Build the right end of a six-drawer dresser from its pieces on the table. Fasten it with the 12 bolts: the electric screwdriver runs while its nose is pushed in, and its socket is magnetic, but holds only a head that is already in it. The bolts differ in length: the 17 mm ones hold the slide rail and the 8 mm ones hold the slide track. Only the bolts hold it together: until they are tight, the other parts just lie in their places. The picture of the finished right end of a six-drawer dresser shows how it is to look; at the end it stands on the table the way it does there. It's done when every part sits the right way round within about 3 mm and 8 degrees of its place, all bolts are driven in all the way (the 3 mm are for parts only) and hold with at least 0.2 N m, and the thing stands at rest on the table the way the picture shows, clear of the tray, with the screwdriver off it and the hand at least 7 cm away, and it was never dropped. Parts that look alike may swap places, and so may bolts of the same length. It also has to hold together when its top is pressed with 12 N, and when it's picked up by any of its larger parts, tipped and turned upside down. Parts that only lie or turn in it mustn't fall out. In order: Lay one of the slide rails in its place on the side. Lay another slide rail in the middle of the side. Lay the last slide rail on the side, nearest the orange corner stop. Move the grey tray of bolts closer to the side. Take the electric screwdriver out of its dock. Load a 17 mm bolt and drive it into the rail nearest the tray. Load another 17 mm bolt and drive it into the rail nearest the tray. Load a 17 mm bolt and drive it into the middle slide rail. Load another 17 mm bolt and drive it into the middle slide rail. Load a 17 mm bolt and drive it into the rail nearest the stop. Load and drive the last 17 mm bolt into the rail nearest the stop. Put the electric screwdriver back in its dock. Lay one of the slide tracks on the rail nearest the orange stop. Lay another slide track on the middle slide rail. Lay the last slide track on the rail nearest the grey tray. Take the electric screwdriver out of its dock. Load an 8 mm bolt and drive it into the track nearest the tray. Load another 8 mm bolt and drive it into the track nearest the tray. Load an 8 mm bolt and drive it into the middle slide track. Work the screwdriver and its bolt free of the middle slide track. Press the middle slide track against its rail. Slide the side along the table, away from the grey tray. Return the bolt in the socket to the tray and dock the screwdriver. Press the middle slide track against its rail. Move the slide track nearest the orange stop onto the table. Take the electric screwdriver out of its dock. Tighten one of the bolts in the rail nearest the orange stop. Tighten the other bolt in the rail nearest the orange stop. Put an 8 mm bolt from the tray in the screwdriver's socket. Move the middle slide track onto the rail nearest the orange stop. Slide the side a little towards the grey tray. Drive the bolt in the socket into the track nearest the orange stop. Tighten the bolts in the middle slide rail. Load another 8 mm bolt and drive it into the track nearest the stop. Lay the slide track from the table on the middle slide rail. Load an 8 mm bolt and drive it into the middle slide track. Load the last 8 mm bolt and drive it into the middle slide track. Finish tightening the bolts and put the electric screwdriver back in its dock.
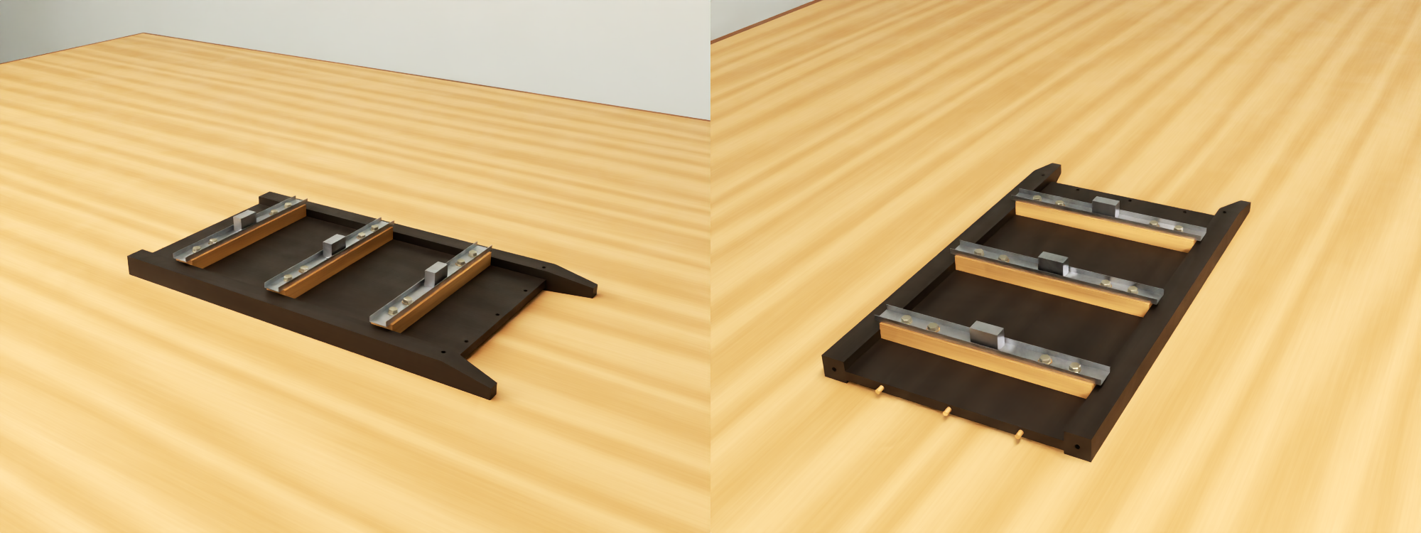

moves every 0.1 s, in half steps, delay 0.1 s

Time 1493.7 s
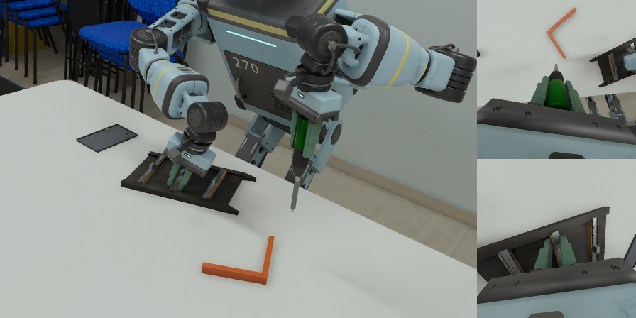C530 R470671509467594511410466528018e446605566 L535613458499600499448500586031e605579485

hold
hold
hold
hold
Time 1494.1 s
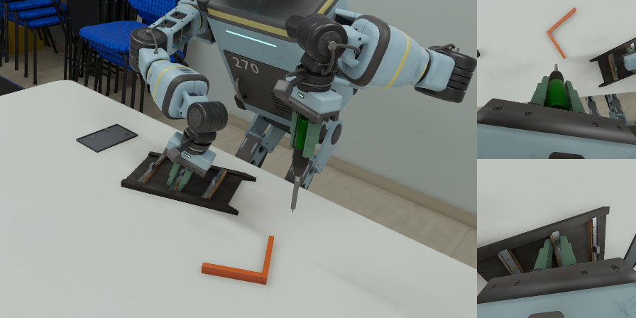C530 R470671509467594511410466528018e446605566 L535613458499600499448500586031e605579485

hold
hold
hold
hold
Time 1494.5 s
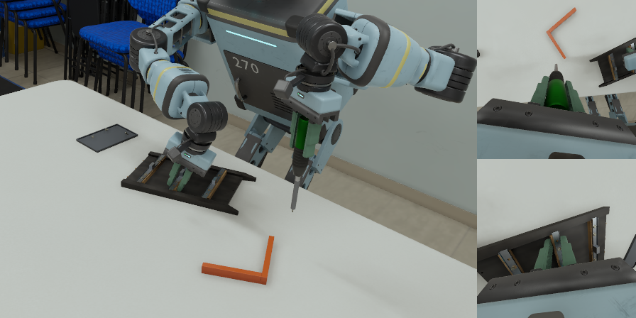C530 R470671509467594511410466528018e446605566 L535613458499600499448500586031e605579485

hold
hold
hold
hold
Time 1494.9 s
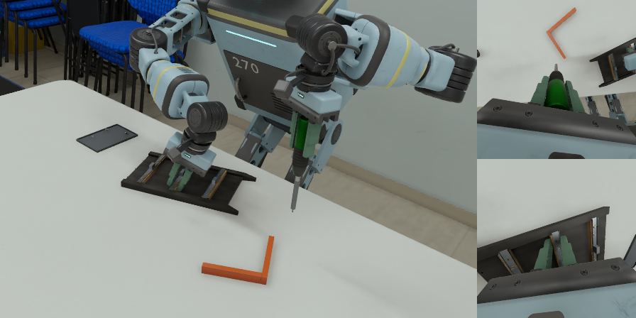C530 R470671509467594511410466528018e446605566 L535613458499600499448500586031e605579485

hold
hold
hold
hold
